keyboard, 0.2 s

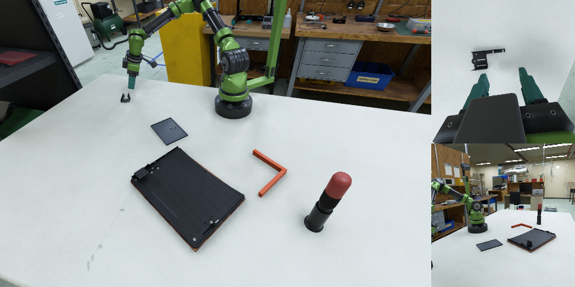R -425 472 945, -39 92 5, -21 -14 97, 57. Camera 542, -2 69 73, 100 2 0

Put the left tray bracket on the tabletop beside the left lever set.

> a7 f6 s31 k6 e2 j5
